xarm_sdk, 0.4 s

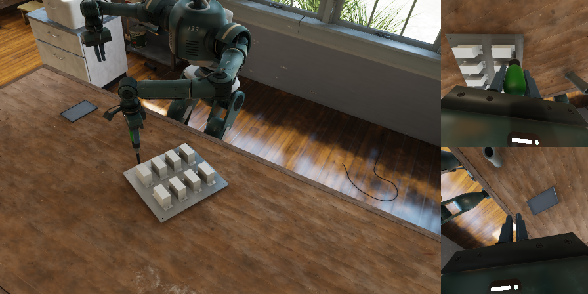R 376 -240 276, 0 6 -100, 97 -25 -2, 7. L 553 180 197, 0 0 -100, -42 -91 0, 35. Base. Camera 1137 1023 1091, -58 -44 -68, -65 76 5
right.set_servo_cartesian([376.4, -239.9, 276.2, -179.1, -3.1, 75.6])
right.set_gripper_position(57)
left.set_servo_cartesian([553.0, 179.9, 197.5, 180.0, 0.0, -24.6])
left.set_gripper_position(267)
base.move(0.0, 0.0, 0.0)

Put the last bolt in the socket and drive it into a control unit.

right.set_servo_cartesian([370.8, -250.5, 283.2, -180.0, -0.2, 74.6])
right.set_gripper_position(67)
left.set_servo_cartesian([552.3, 180.2, 196.5, 180.0, 0.1, -24.5])
left.set_gripper_position(2)
base.move(0.0, 0.1, 0.0)
